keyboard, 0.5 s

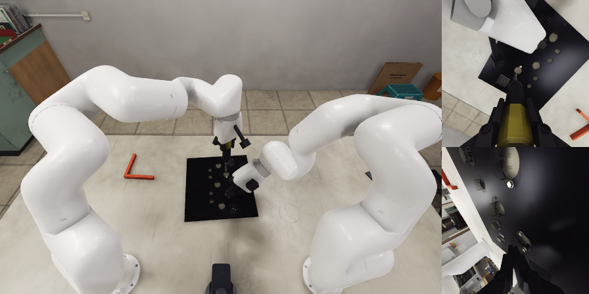R 44 764 430, -70 67 -25, 71 69 -15, 6. L 25 616 555, -1 100 -1, -79 -1 -62, 33. Camera 806, 0 75 66, 100 0 0

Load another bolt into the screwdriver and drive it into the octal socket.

R> x1 L> r15 w1 x33
